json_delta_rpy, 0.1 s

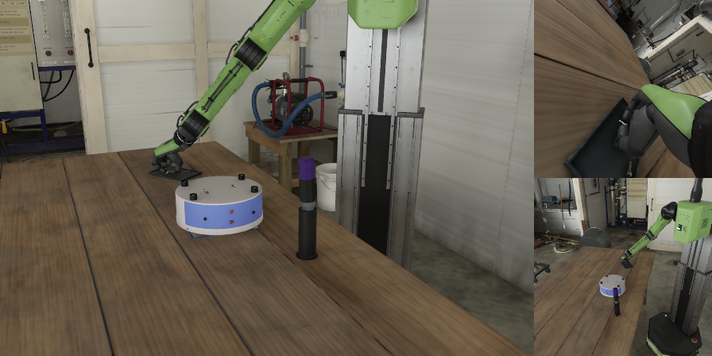R 149 -642 0, -26 -10 -96, 0 -99 10, 3, tips 17 34 106, 18 60 108, 7 43 74, -10 40 66. Base. Camera 1593 171 508, -90 -30 -31, -31 95 -1

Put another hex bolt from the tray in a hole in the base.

{"arm": {"position": {"x": 0.2, "y": -0.7, "z": -0.4}, "rotation": {"roll": 0.1, "pitch": 0.0, "yaw": -0.4}, "grip": 0.04}}
